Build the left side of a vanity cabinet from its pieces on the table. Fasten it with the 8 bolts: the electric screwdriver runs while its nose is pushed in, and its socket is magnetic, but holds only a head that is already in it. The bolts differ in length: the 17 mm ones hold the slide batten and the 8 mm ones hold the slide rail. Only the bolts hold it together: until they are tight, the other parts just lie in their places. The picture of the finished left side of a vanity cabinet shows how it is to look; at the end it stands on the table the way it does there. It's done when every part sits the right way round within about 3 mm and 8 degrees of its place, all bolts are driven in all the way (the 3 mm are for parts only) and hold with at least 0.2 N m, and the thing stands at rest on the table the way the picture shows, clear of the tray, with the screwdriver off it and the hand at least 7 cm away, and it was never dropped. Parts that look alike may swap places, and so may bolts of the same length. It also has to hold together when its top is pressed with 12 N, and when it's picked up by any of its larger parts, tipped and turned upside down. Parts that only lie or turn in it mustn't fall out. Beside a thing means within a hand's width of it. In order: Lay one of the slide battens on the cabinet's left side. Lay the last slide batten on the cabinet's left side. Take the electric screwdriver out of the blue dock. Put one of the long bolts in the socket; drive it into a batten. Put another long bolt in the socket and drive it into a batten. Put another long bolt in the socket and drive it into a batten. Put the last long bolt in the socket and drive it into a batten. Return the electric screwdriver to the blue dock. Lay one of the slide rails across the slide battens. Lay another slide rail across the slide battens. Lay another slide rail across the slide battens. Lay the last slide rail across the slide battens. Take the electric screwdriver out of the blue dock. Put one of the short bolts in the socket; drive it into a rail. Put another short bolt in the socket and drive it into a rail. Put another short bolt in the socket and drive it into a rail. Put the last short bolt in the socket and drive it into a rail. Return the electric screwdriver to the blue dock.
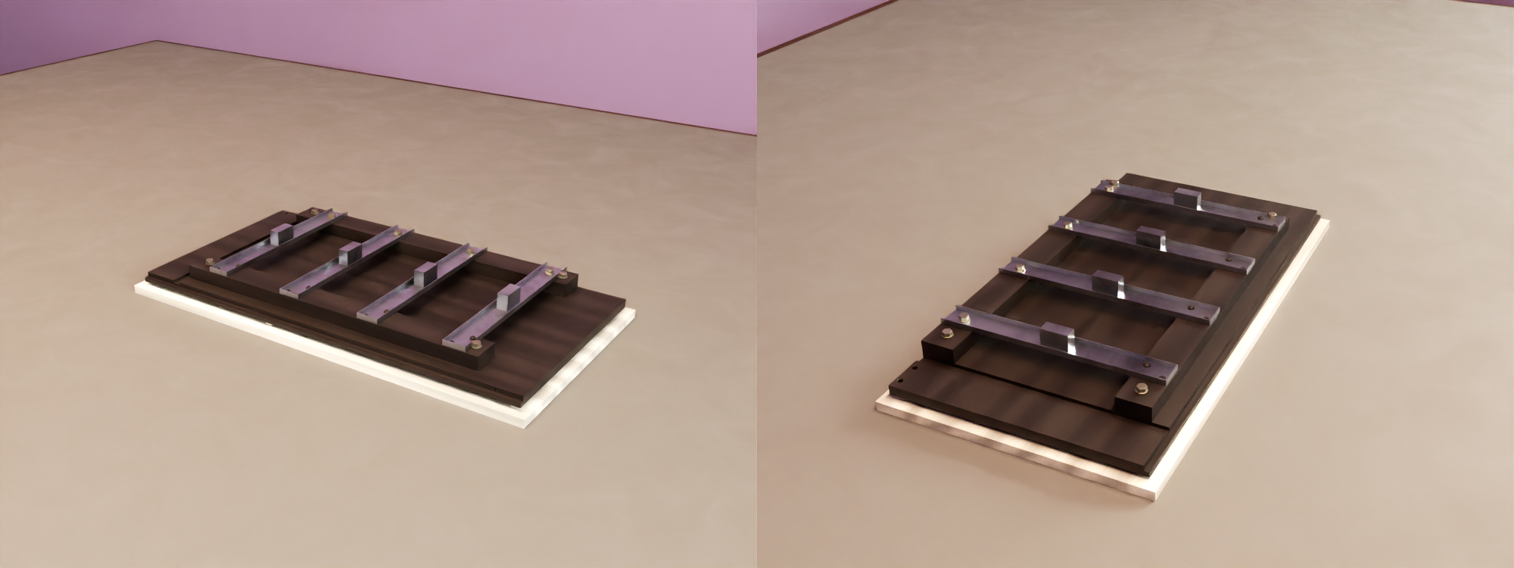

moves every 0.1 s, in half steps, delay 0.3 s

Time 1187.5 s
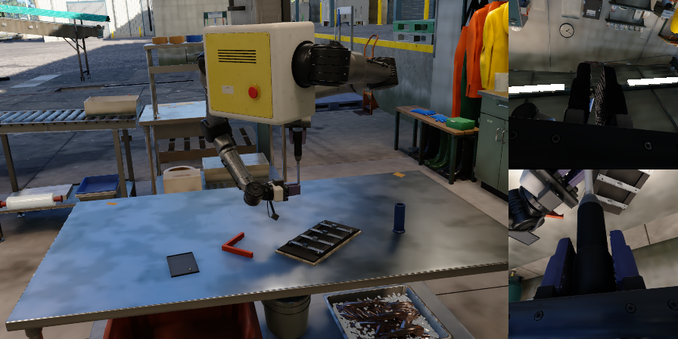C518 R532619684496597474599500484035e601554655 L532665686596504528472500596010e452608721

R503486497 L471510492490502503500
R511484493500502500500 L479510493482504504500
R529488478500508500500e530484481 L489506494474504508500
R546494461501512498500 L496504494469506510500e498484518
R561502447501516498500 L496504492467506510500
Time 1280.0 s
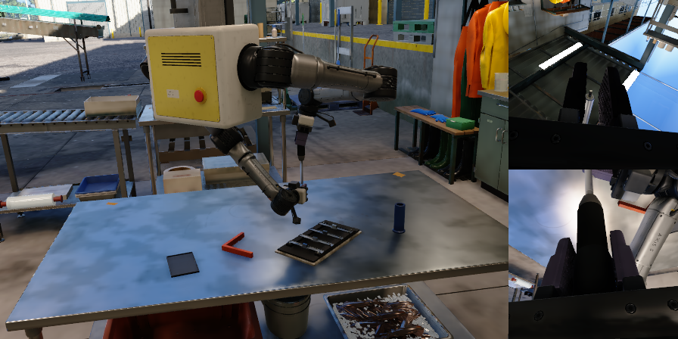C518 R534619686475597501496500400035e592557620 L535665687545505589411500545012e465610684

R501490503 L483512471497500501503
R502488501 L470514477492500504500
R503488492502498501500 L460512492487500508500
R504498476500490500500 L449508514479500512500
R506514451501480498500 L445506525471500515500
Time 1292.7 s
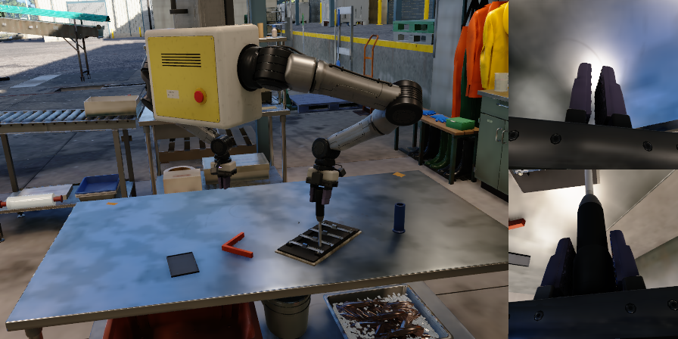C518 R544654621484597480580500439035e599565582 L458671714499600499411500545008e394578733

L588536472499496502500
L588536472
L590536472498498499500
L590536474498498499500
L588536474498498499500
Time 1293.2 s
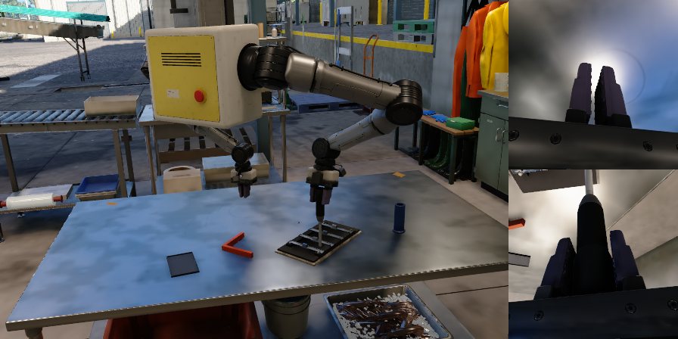C518 R544655621484597480580500439035e599565582 L480680708498600498410499543008e417588730

L588534472498496499500
L590534472
L590536472500498500500
L586534473499498502500
L583530474500498500500
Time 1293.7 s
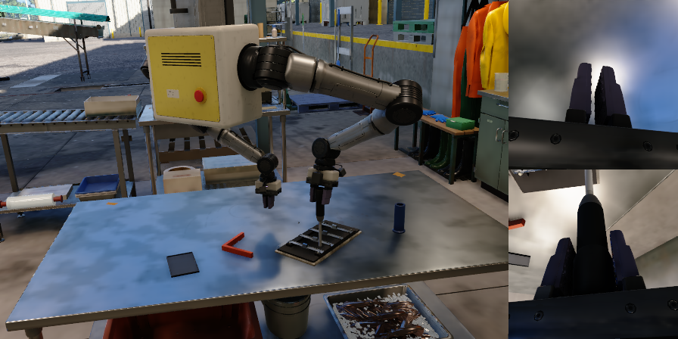C518 R544654621484597480580500439035e599565582 L504690700498600496409500541008e440597719

L566524481500498500500
L545518486500498500500
L524510493
hold
hold
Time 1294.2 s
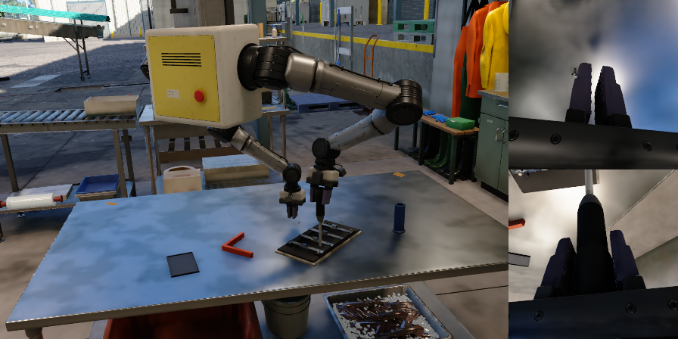C518 R544654621484597480580500439035e599565582 L527698693497600494408499539008e463603698

hold
hold
hold
hold
hold
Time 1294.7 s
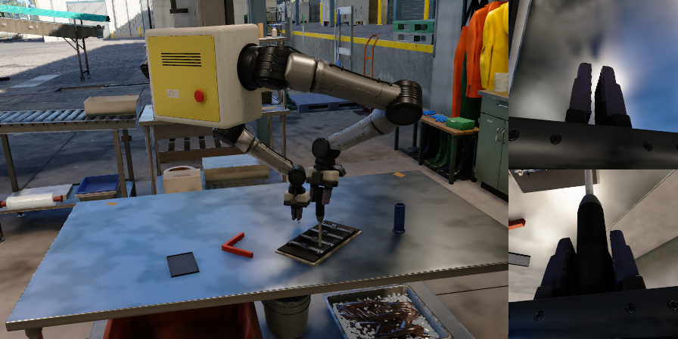C518 R544654621484597480580500439035e599565582 L529700692497600495408499538008e467603694

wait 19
L500502500
L501508498500502500500
L499514496500504500500
L500518494500504500500
L499520496
L499518497500502500500
L499512497
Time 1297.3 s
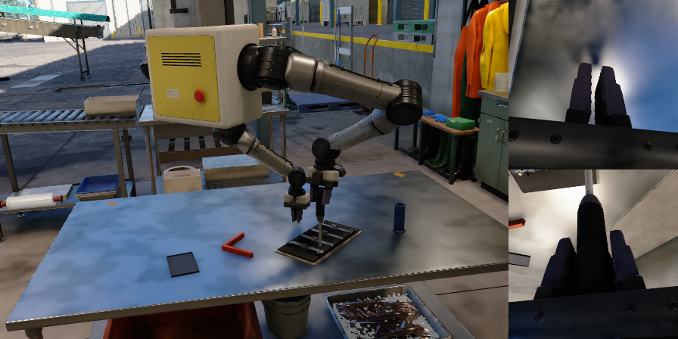C518 R544654621484597480580500439035e599565582 L529702692497600495408499540008e468604692

L500508500
L500506500
L501504498
L500502500
hold
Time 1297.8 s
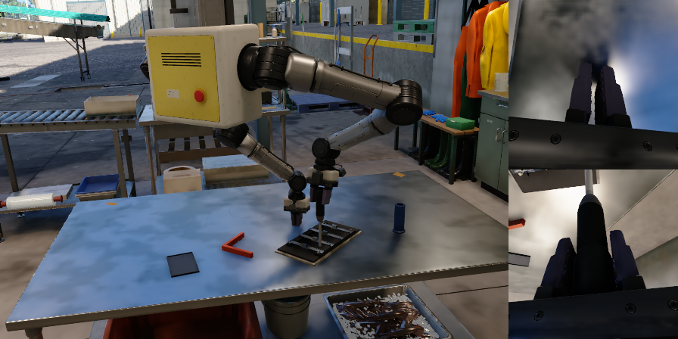C518 R544654621484597480580500439035e599565582 L529706691497600495409499541008e470605686

L500500500500500500503
L500500500500500500503
L500500500500500500503
L499500502500500500503
L500500500500500500503
L500500500500500500496
hold
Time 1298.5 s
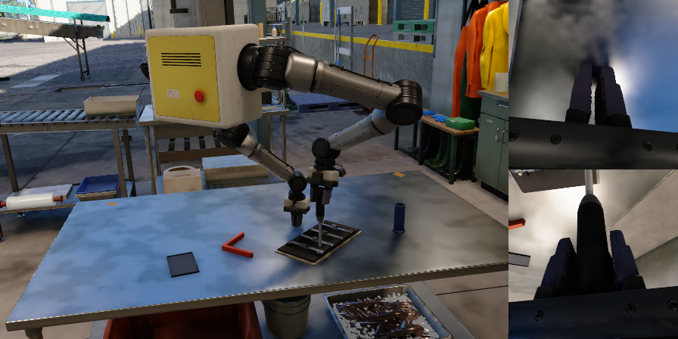C518 R544654621484597480580500439035e599565582 L529706691497600495409499541011e471605685

hold
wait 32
L502500501500500500504
hold
hold
hold
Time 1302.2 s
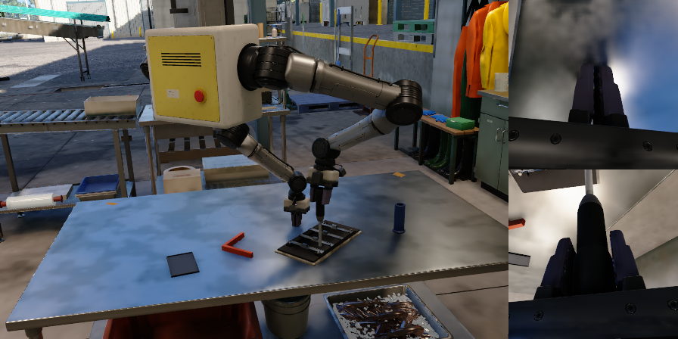C518 R544654621484597480580500439035e599565582 L529706691497600495409499541005e471605685

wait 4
L500500500500500500503
L500500500500500500503
L500500500500500500503
L500500500500500500503
L500500500500500500503
L500500500500500500496
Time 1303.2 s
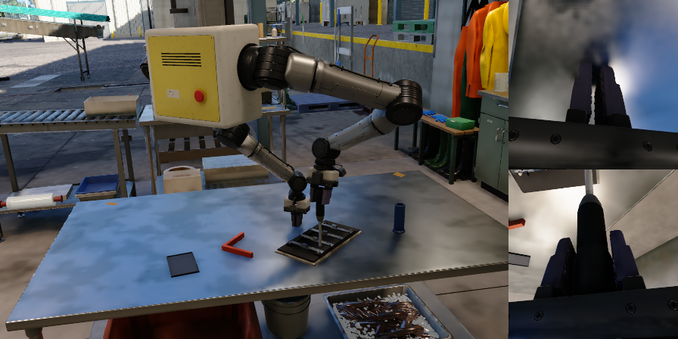C518 R544654621484597480580500439035e599565582 L529706691497600495409499541008e471605684

hold
hold
hold
hold
hold
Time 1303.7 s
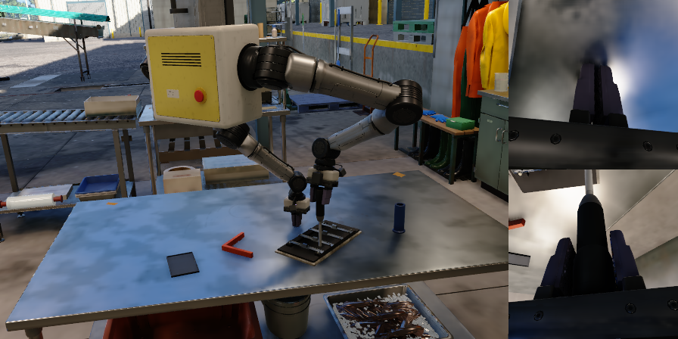C518 R544654621484597480580500439035e599565582 L529706691497600495409499541004e471605684

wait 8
L501500503
L503500503
L503500503
hold
L501500503
hold
L502502501
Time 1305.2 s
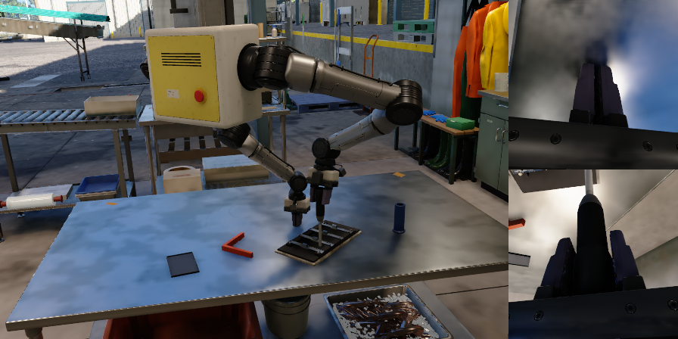C518 R544654621484597480580500439035e599565582 L530706692497600494409499541004e472605683

hold
hold
L500502500501500498497
hold
L500502500500500500500
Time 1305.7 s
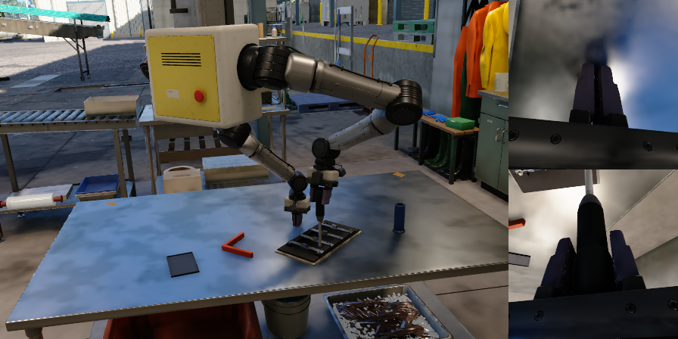C518 R544654621484597480580500439035e599565582 L530706692497600495409499541004e473604682

L500502500500500500504
L500502500500500500504
L500502500
hold
hold
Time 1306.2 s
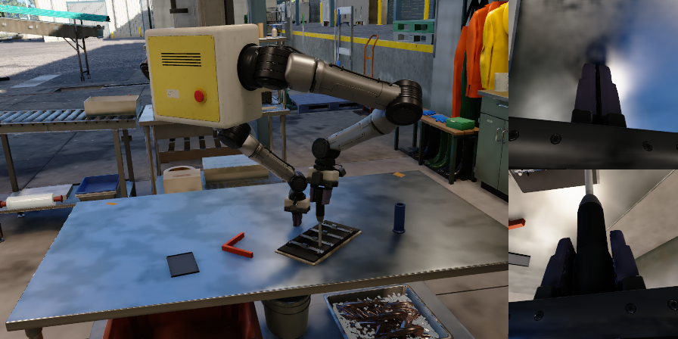C518 R544655621484597480580500439035e599565582 L530706692497600495409500541002e472605683

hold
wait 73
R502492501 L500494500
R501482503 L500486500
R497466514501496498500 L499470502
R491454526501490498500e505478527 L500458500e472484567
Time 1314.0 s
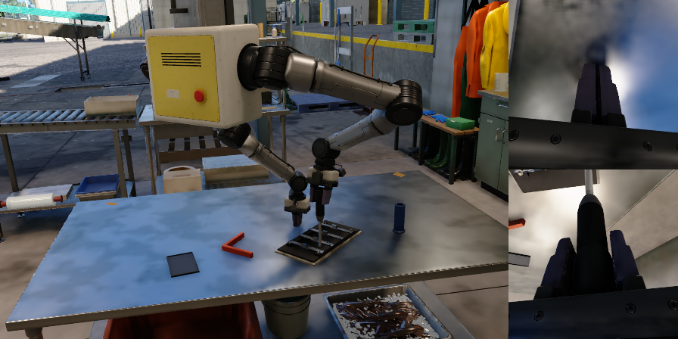C518 R544654621484597480580500439035e599565582 L530706692497600495409499541002e473605683

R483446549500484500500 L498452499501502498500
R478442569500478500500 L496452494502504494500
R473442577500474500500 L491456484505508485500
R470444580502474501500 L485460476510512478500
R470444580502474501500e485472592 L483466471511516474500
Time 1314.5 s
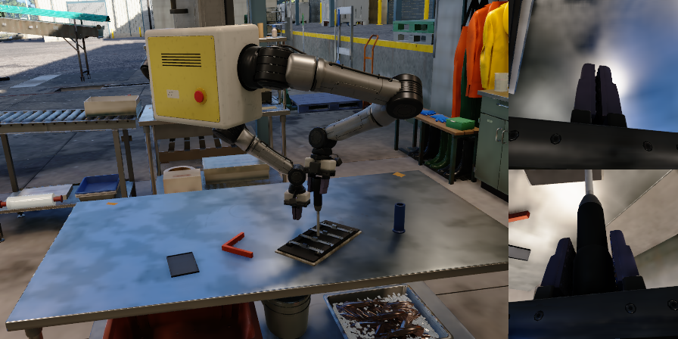C518 R542645627486597479583500445035e600561587 L530698692498600496409500542003e466602697

R472442579500472500500 L483470469514516473500
R472440579500472500500 L483470469516516474500
R470440579500474500500 L485470469516516472500
R470442579500474500500 L488474473516516472500
R471444577500474500500 L488474475518516472500
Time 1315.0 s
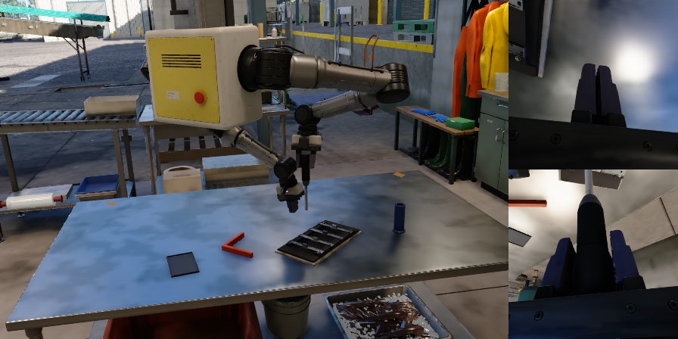C518 R534629649492597477595500468035e596555611 L526687686518598505416513552002e454600711

R478456564500478500500 L489474477519516475500
R483472549500484500500 L491476478519514475500
R490488528500490500500 L492476480522514474500
R496498511 L491478482522514474500
R502502501 L493480485524514474500e477510492
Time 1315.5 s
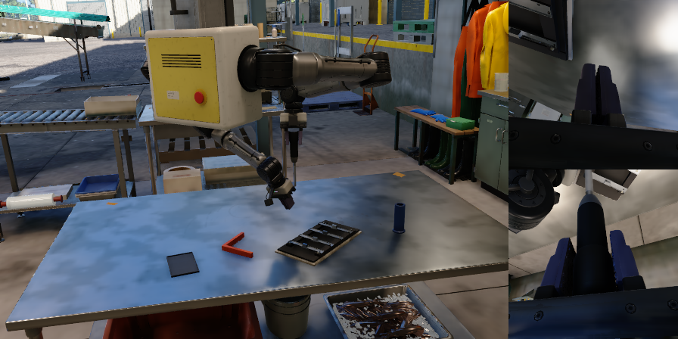C518 R527614669498597475600500491035e588547631 L522679678543589516430522567002e444601714

L493480485524512474500
L495482485524510474500
L495484490525510477500
L497484490525510477500
L498486493528508476500
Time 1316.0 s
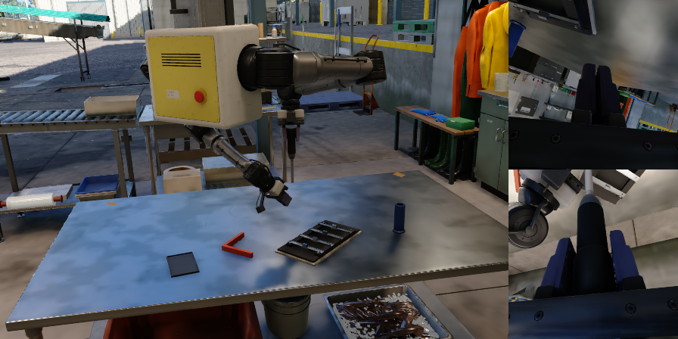C518 R526613673499597475600500496035e586546634 L520673674566571526445522580002e437605713

L496488492528508476500
L498488495527508478500e500510487
L501490498526506480500
L506488500524504479500
L514488503518504485500
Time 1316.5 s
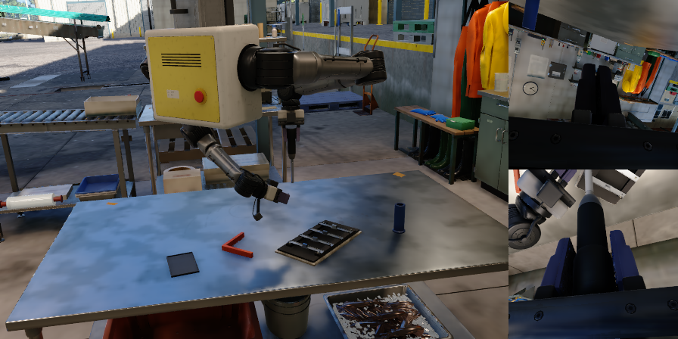C518 R525613673499597475600500496035e586546634 L519669671582547534456511589002e433609709

L522486510512502491500
L523486512
L516492508501500498500
L508496503
hold
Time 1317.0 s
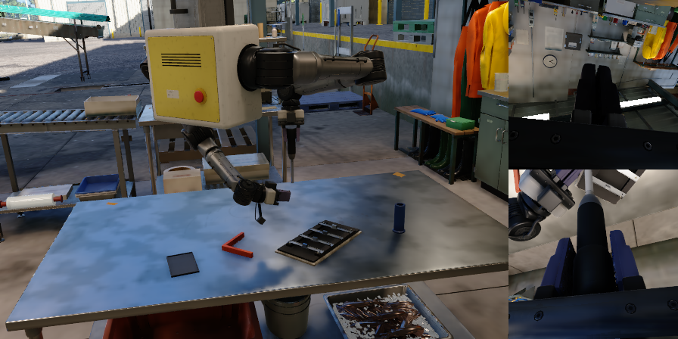C518 R525613673499597475600500496035e586546634 L521666672589526538461500592002e435610706

hold
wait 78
R498502499
R498506499
R497510497
R498512495
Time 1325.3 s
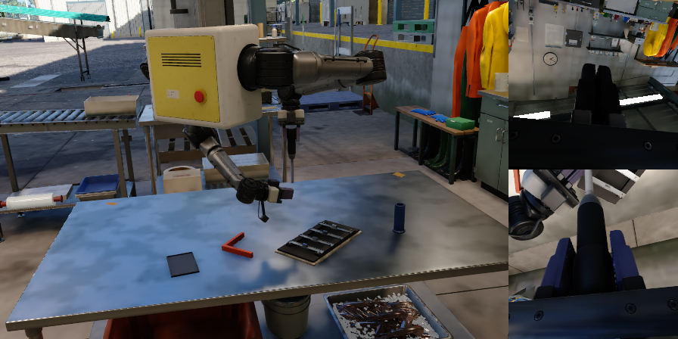C518 R526613673499597475600500496035e586546634 L524665673589525538461500592002e436610707

R498512495
R497512497
R499510497
R500508500
R502506501
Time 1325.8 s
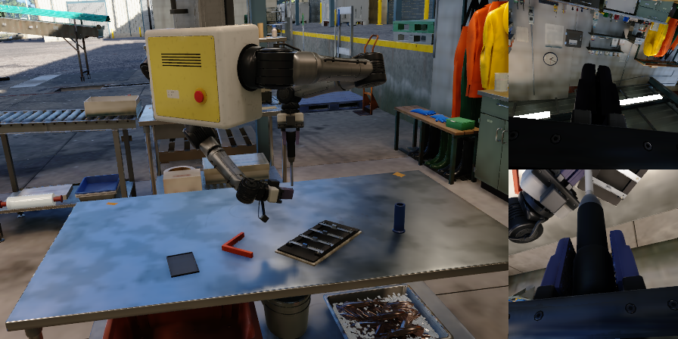C518 R525617672499597475600500496035e586548634 L524665673589525538461500592002e436610707

R500506500
R500508500
R500508500
R500508500 L502494501502500494500
R500510500 L504494499504500489500
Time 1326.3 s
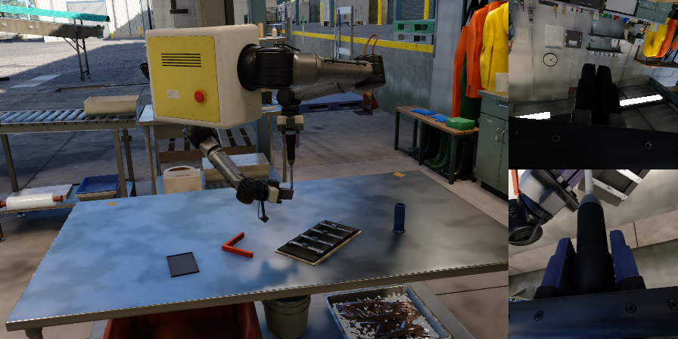C518 R525619672499597475600500496035e585550634 L524665673589526538461500592002e436610707

R501506498 L503496499504500489500
R499498497 L503496499
R498496499 L504496501505500493500
L504496501507500486500
L502498501509500482500
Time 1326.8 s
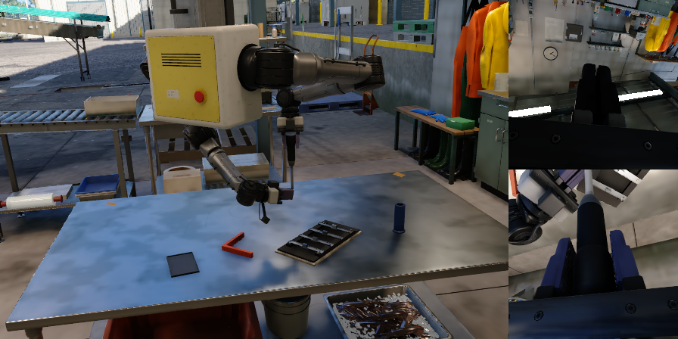C518 R525620672499597474600499496035e585550634 L524665673590521538461501592002e437611706

L504498501507500481500
R500504500 L504498501505500487500
R498510499
R498510499e499502502
L500498500501500498500e508496501
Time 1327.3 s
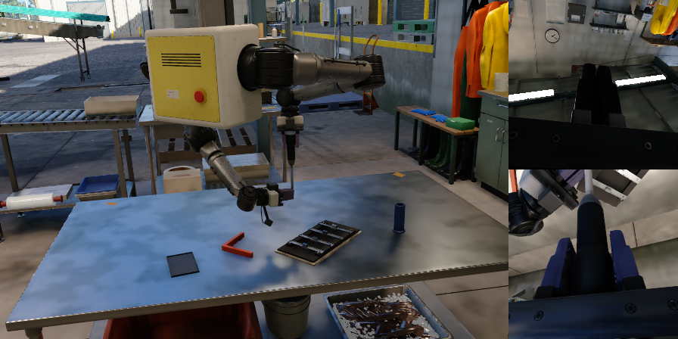C518 R525619672500597474600499496035e585550634 L525665673592508539461501592002e437613703

hold
hold
R498502499
R498496499 L500496500
R500494500
